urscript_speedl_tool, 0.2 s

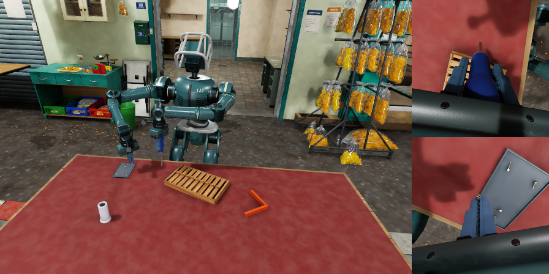R -408 794 1185, 6 99 9, -80 11 -59, 2. L -228 669 1152, -1 100 1, 38 -1 93, 36. Base. Camera 1625, 1 47 88, 100 -3 0

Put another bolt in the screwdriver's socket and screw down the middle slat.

speedl(in_tool([0.101, -0.104, -0.009, 0.34, 0.97, -0.51]), a=5) # right
rq_move(255) # right
speedl(in_tool([0.000, 0.000, 0.000, 0.00, 0.00, 0.00]), a=5) # left
rq_move(255) # left
set_base([0.000, 0.000, 0.00])
